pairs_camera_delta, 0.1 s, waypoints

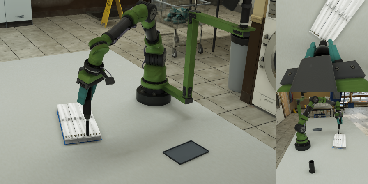R -195 24 1442, -28 81 51, 49 -33 80, 36. Camera 1538, 3 -92 -40

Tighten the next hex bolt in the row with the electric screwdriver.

position x=+0 y=+3 z=+3 rotation rx=+0.1 ry=+0.0 rz=+0.2 grip=-36
